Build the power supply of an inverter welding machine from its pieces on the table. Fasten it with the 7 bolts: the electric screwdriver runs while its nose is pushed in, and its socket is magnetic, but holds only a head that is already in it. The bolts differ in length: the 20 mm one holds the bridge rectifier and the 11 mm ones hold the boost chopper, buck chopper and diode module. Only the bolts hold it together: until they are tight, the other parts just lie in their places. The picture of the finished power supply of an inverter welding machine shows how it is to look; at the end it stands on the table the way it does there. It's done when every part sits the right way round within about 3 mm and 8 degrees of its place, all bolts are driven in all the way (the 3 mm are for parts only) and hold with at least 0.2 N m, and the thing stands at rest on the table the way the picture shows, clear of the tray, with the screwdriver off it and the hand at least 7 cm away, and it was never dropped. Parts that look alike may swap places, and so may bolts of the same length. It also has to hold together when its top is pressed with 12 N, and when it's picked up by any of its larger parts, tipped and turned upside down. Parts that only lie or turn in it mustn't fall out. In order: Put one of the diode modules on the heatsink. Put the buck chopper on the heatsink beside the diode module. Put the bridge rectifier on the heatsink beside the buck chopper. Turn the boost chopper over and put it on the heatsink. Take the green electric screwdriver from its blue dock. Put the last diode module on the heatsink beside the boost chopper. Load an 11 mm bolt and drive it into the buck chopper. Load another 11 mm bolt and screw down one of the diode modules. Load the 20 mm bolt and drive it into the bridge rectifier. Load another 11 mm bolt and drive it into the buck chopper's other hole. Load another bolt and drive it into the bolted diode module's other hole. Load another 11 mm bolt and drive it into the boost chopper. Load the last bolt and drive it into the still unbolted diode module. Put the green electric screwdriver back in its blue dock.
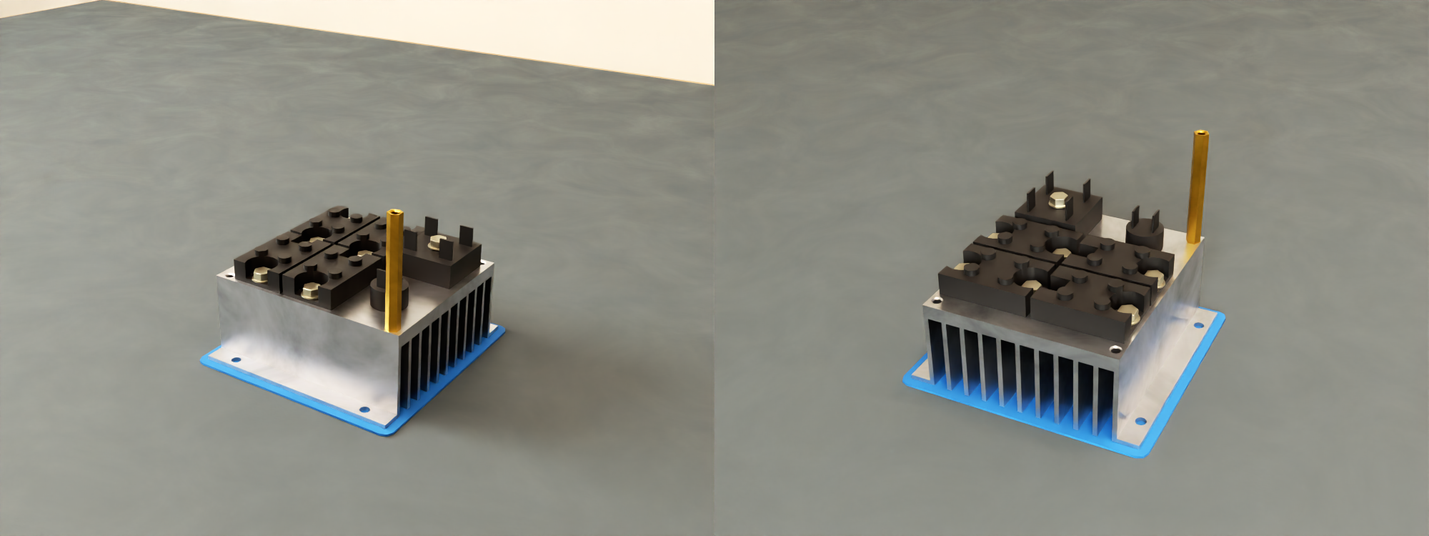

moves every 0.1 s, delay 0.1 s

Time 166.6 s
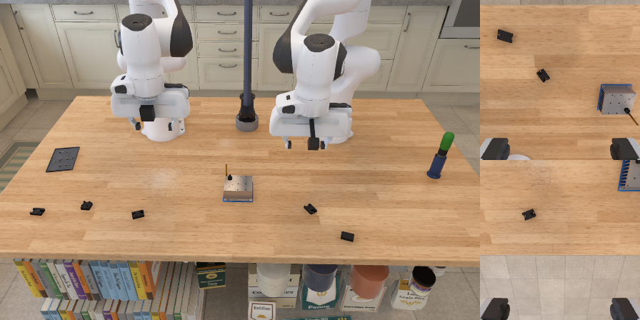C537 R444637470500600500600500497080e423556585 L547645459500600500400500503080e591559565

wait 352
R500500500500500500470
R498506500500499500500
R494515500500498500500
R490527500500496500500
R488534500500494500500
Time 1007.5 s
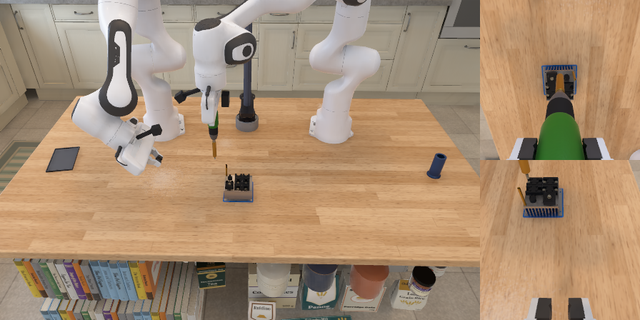C537 R438679488571570498497501400013e419558571 L484650500500600500506500600034e580562563

R478494491500499535500 L533532512
R479493492500499534500 L525532511
R481494492499500532500 L517530509
R484495494499500527500 L509523505
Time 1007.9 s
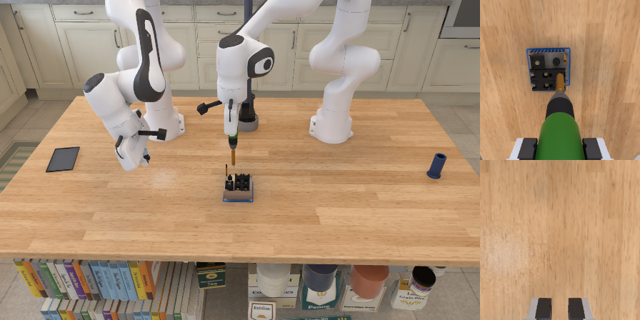C537 R428676485524597500497501400013e419556579 L498665506500600500506500600034e583559570

R488497496500500520500 L504515502
R493498497499500511500 L501506501
hold
hold
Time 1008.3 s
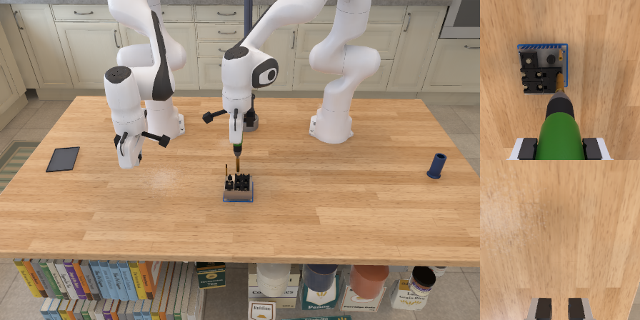C537 R423675483500600499496499400013e419556580 L500671507500600500506500600034e582560568

hold
hold
hold
hold
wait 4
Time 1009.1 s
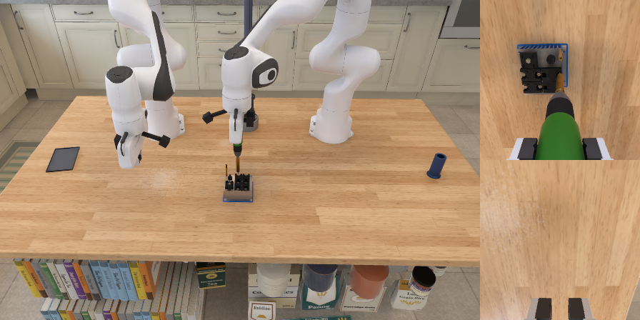C537 R423675483500600499496499400013e419556580 L500670507500600500506500600034e582560568

hold
hold
hold
hold
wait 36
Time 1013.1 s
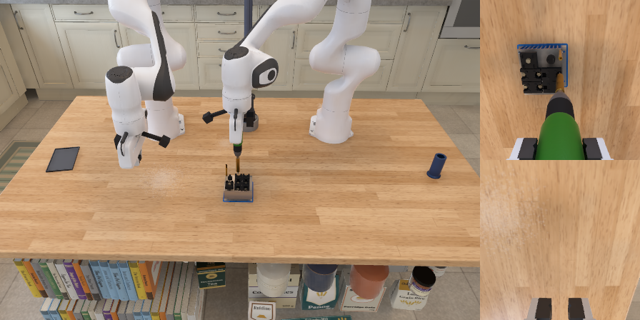C537 R423675483500600499496499400013e419556580 L500670507500600500506500600034e582560568

hold
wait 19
L501500499
L501501499
L501502500
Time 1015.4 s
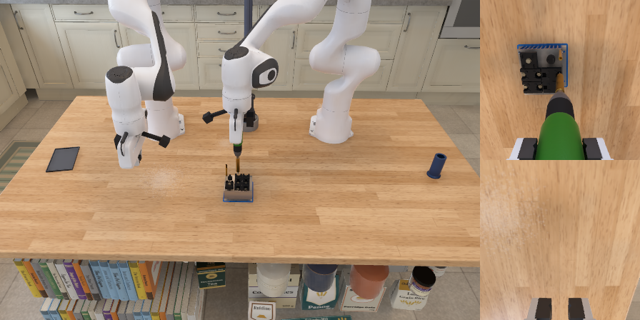C537 R423675483500600499496499400013e419556580 L500671507500600500506500600034e582560568

L501503500
L501504500
L500504500
L500503500
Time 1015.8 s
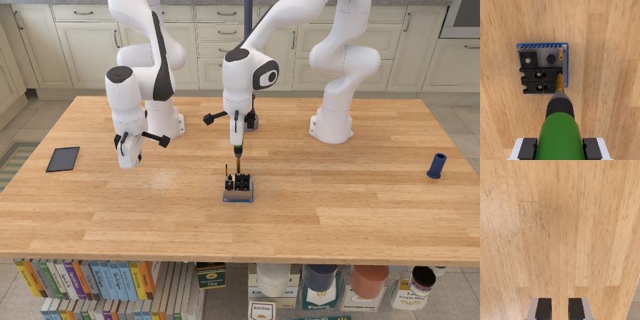C537 R423675483500600499496499400013e419556580 L501672507500600500506500600034e582560567

hold
L500500500
hold
hold
hold
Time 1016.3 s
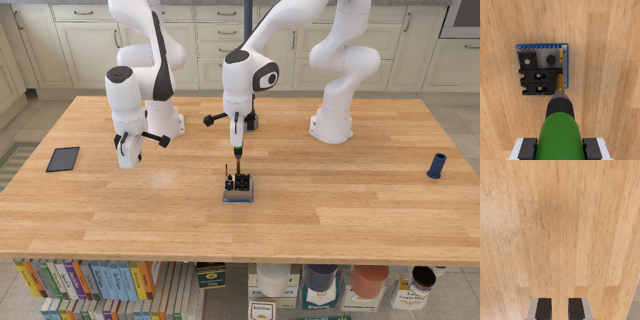C537 R423675483500600499496499400013e419556580 L501673507500600500506500600034e582560566

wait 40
L500501500
L501503500
L502504500
L502504500
L501504500
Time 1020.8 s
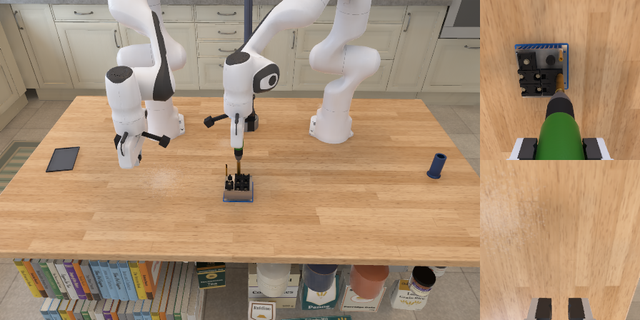C537 R423675483500600499496499400013e419556580 L501674507500600500506500600034e582560566

L501505500
L500505500
hold
hold
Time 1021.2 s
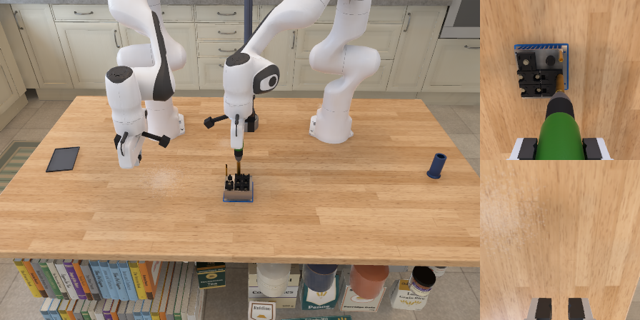C537 R423675483500600499496499400013e419556580 L501675507500600501506499600034e582560565

L501504501
hold
hold
L500504500
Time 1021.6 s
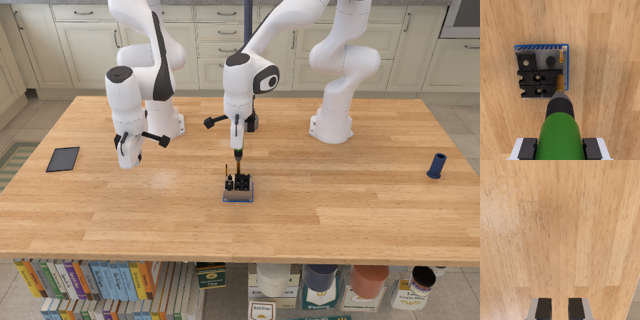C537 R423675483500600499496499400013e419556580 L501675507500600500506500600034e582561565

hold
hold
hold
L501504501
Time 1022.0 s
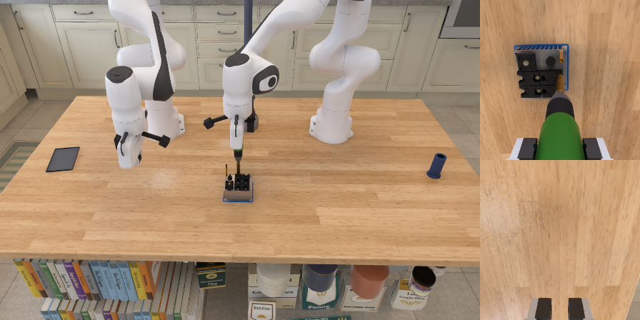C537 R423675483500600499496499400013e419556580 L501675507500600500506500600034e582561565

hold
hold
hold
L501504500
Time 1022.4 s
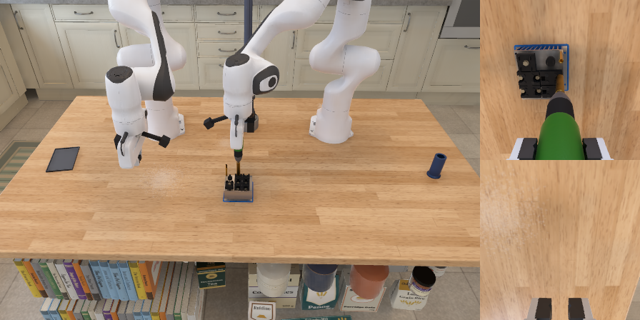C537 R423675483500600499496499400013e419556580 L501676507500600500506500600034e582561565

hold
L501504500
L501504500
hold
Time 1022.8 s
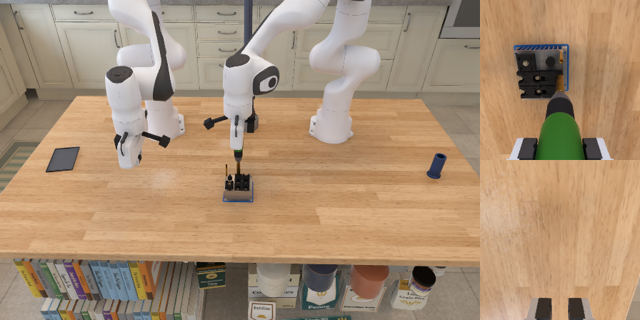C537 R423675483500600499496499400013e419556580 L501676507500600500506500600034e582561565

hold
L501504501
hold
L501504501
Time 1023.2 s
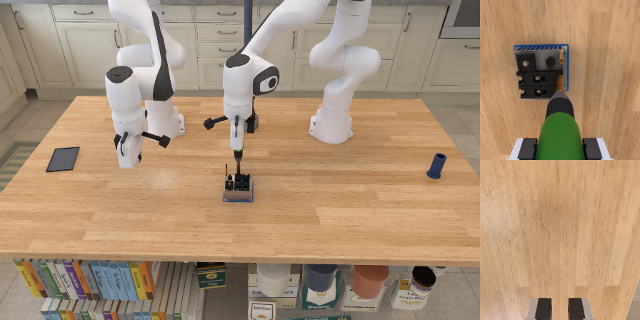C537 R423675483500600499496499400013e419556580 L501676507500600500506500600034e582561565

hold
hold
hold
hold
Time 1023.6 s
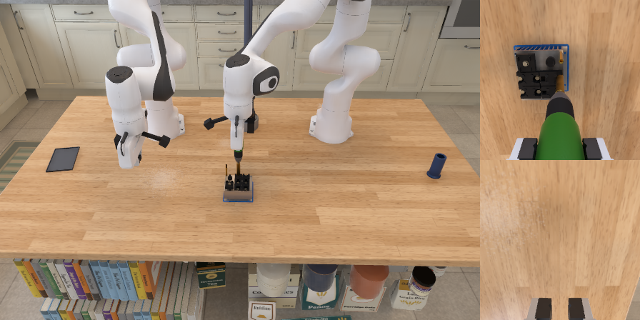C537 R423675483500600499496499400013e419556580 L501676507500600500506500600034e582561564

hold
hold
hold
hold
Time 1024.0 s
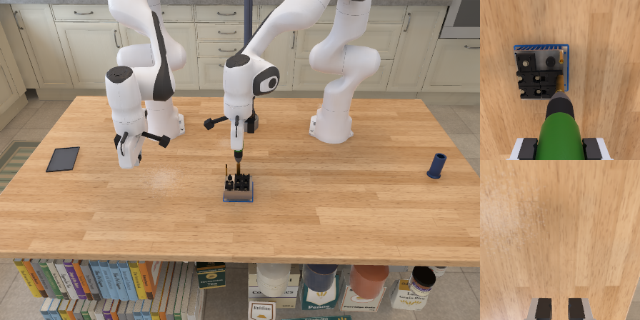C537 R423675483500600499496499400013e419556580 L501676507500600500505500600034e582561564

hold
hold
hold
hold
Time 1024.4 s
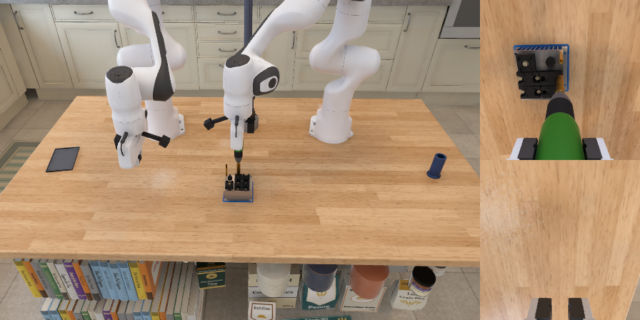C537 R423675483500600499496499400013e419556580 L501676507500600500506500600034e582561564

hold
hold
hold
hold
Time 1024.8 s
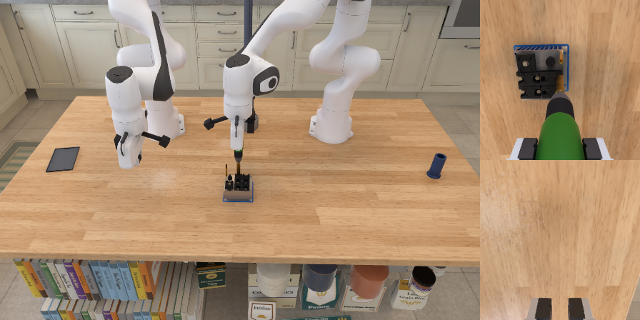C537 R423675483500600499496499400013e419556580 L501676507500600500506500600034e582561564

hold
hold
hold
hold
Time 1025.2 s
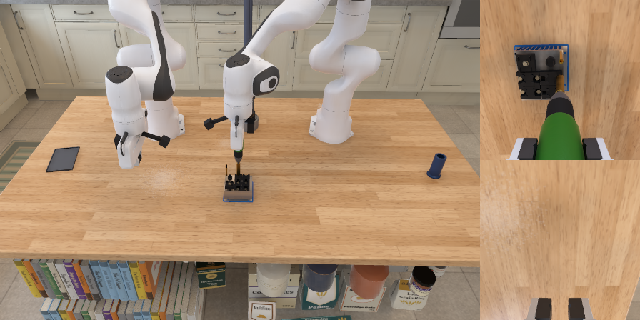C537 R423675483500600499496499400013e419556580 L501676507500600500506500600034e582561564

hold
hold
hold
hold
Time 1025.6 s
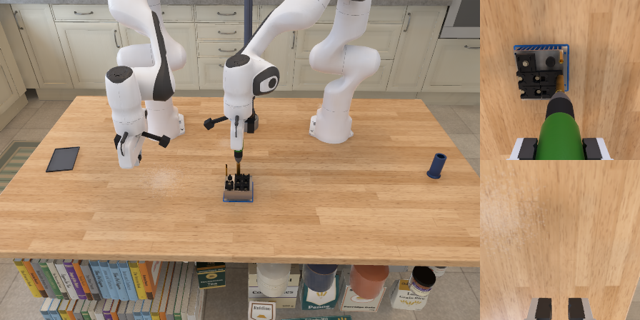C537 R423675483500600499496499400013e419556580 L501676507500600500506500600034e582561564

hold
hold
hold
hold
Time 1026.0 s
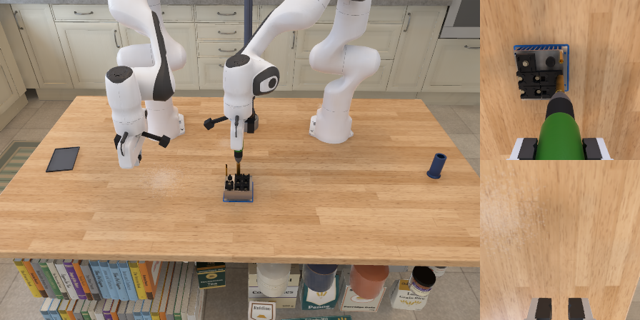C537 R423675483500600499496499400013e419556580 L501676507500600500506500600034e582561564

hold
hold
hold
hold
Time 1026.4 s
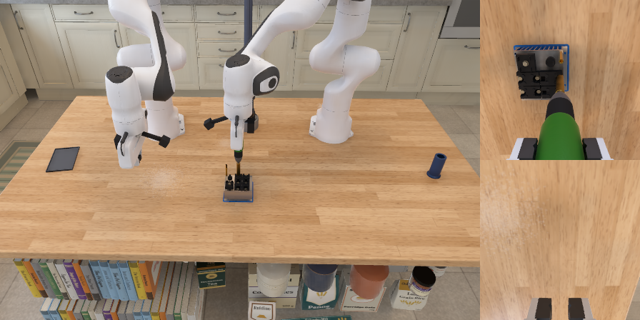C537 R423675483500600499496499400013e419556580 L501676507500600500506500600034e582561564

hold
hold
hold
hold
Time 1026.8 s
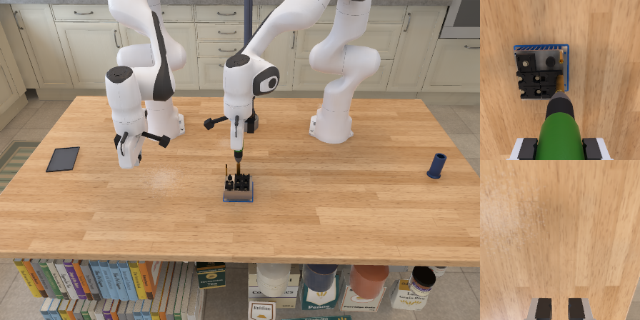C537 R423675483500600499496499400013e419556580 L501676507500600500506500600034e582561564

hold
hold
hold
hold
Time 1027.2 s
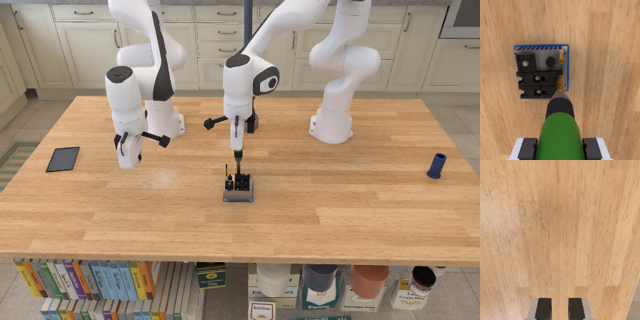C537 R423675483500600499496499400013e419556580 L501676507500600500506500600034e582561564

hold
hold
hold
hold
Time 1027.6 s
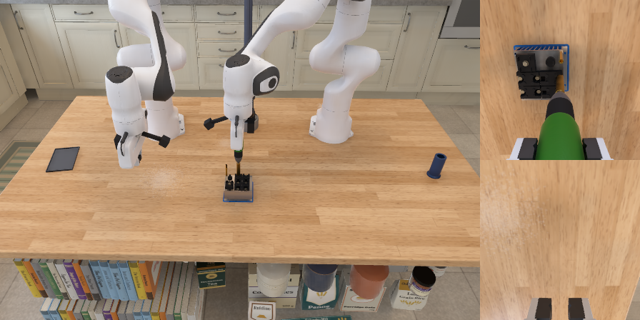C537 R423675483500600499496499400013e419556580 L501676507500600500506500600034e582561564

hold
hold
hold
hold
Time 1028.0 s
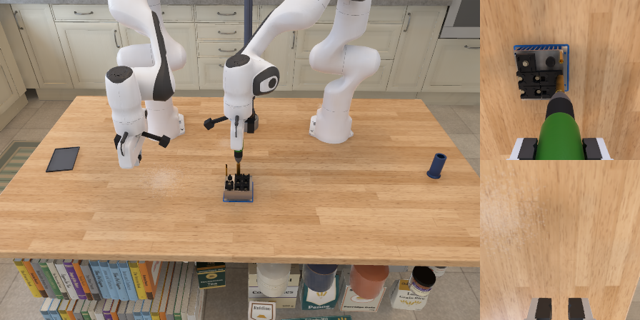C537 R423675483500600499496499400013e419556580 L501676507500600500506500600034e582561564

hold
hold
hold
hold
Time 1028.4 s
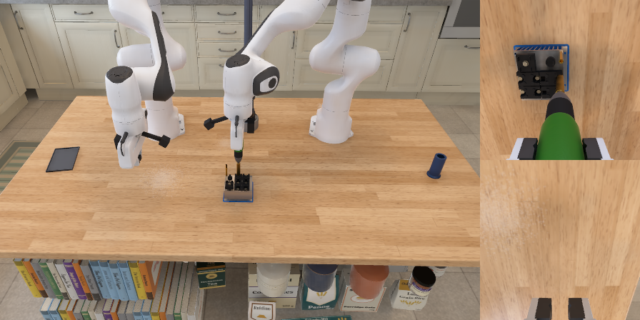C537 R423675483500600499496499400013e419556580 L501676507500600500506500600034e582561564

hold
hold
hold
hold
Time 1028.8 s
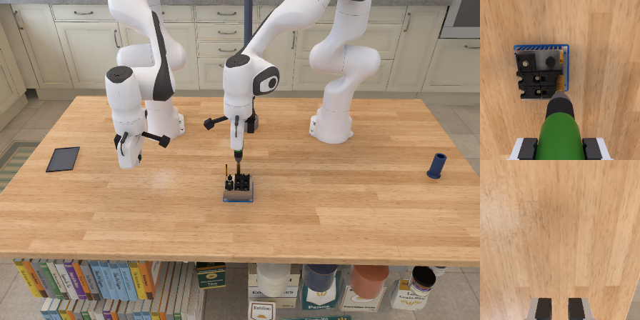C537 R423675483500600499496499400013e419556580 L501676507500600500506500600034e582561564

hold
hold
hold
hold
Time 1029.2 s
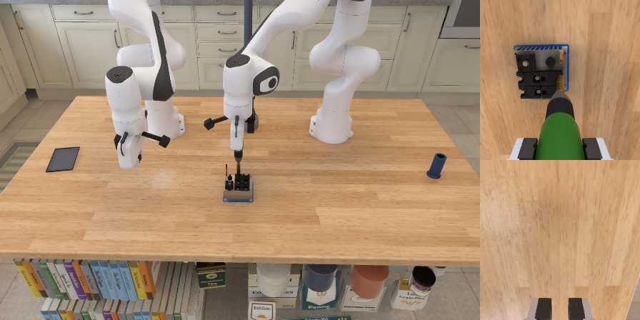C537 R423675483500600499496499400013e419556580 L501676507500600500506500600034e582561564

hold
hold
hold
hold
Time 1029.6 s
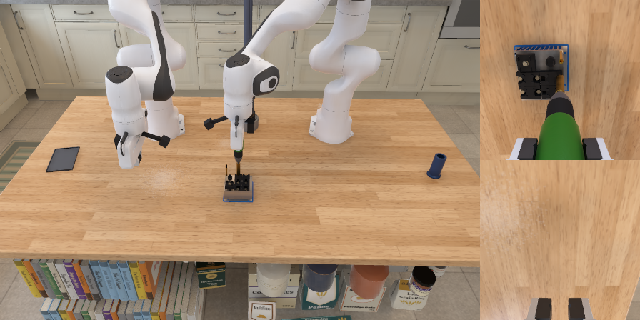C537 R423675483500600499496499400013e419556580 L501676507500600500506500600034e582561564

hold
hold
hold
L501499500
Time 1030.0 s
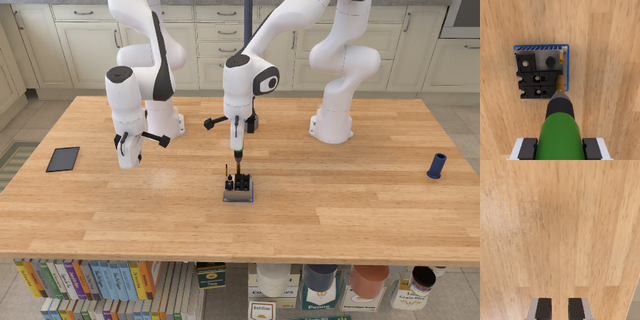C537 R423675483500600499496499400013e419556580 L501676507500600500506500600034e582561564

L502495500
L505490499
L509484498
L520481494
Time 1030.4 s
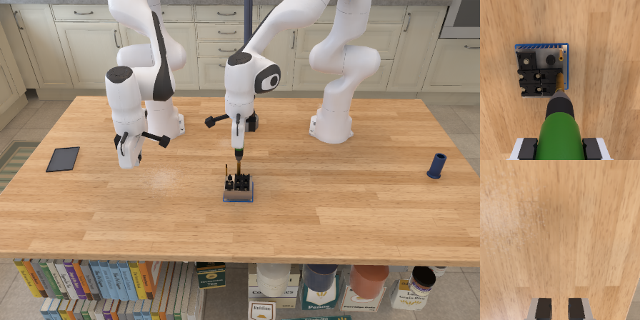C537 R423675483500600499496499400013e419556580 L503673506499600500506500600034e583559568

L531484492
L543488491
L550491491
L552494492
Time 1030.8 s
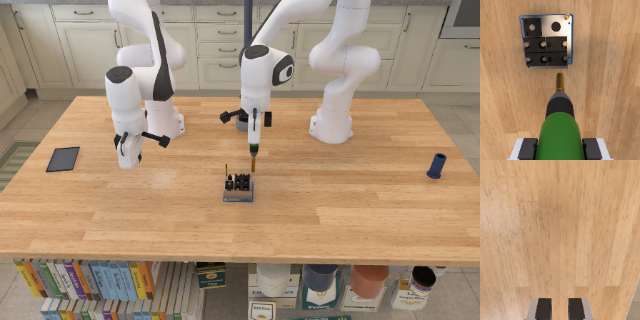C537 R423675483500600499496499400013e419556580 L519668503500600500506500600034e587557580

L551496495
L551496496
L553496496
L553496495
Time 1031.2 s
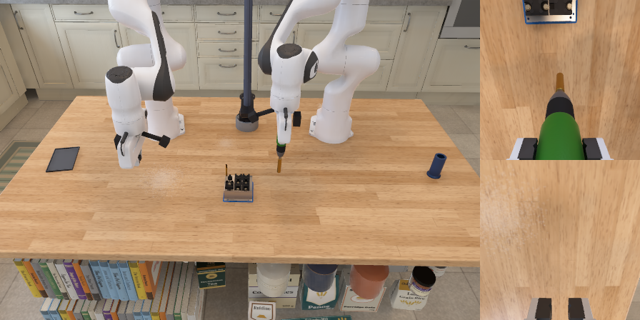C537 R423675483500600499496499400013e419556580 L541666500500600500506500600034e592556590

L551496495
L550495493
L549495490e502501510
L550495488
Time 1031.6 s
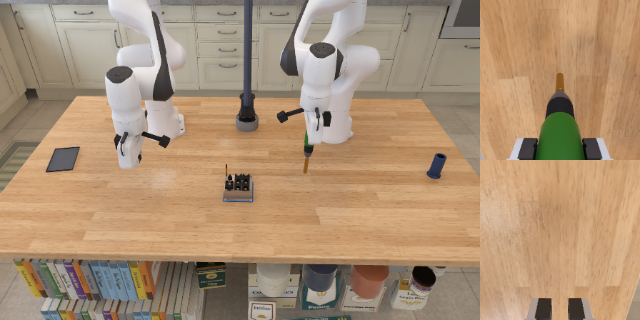C537 R423675483500600499496499400013e419556580 L563665497499600500506500600034e594556596

L551496486
L552497487
L552497488
L552497492
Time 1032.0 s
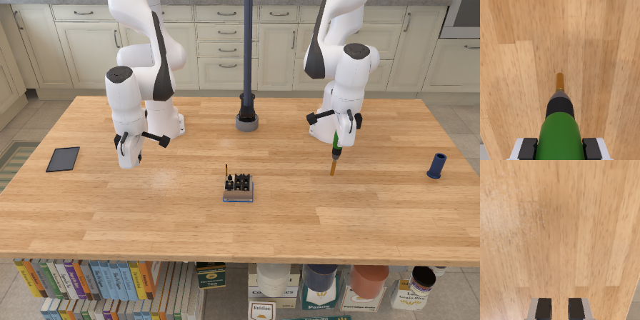C537 R423675483500600499496499400013e419556580 L582664492499600500506500600034e596556596

L551497496
L551496500
L552496503
L552496505
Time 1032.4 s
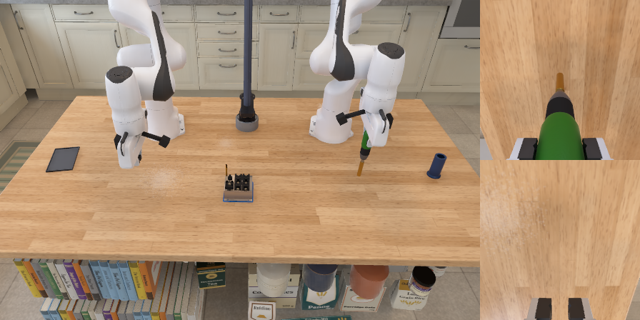C537 R423675483500600499496499400013e419556580 L606662491499600500506500600034e598556596

L550496507
L549496511
L548497515
L548497521
